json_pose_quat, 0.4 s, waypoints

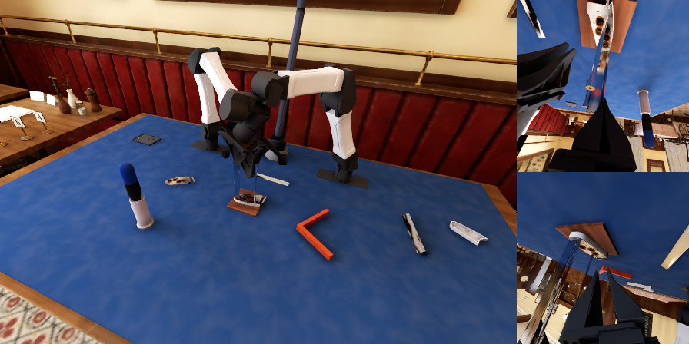R 282 -16 74, 47 57 -67, -88 26 -40, 15. L 364 -25 169, -6 -56 -82, 100 -9 -1, 0. Camera 900 226 560, -77 -26 -58, -35 94 4
{"right": {"position": [0.282, -0.016, 0.074], "rotation": [0.402, -0.607, 0.683, 0.062], "gripper": 0.015}, "left": {"position": [0.364, -0.025, 0.169], "rotation": [0.196, 0.706, 0.644, -0.222], "gripper": 0.000}}

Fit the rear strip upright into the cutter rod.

{"right": {"position": [0.282, -0.017, 0.073], "rotation": [0.400, -0.609, 0.682, 0.061]}, "left": {"position": [0.363, -0.023, 0.168], "rotation": [0.196, 0.706, 0.643, -0.222]}}
